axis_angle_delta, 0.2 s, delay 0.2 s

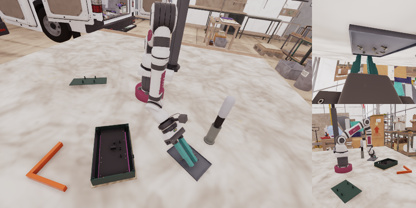R 382 265 786, 40 74 -55, -88 48 0, 14. Camera 697 155 1258, -78 -12 -62, -23 97 10

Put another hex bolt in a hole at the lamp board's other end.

position: 0.1 -0.1 -1.0; rotation: 0.01 0.01 -1.00 1.2
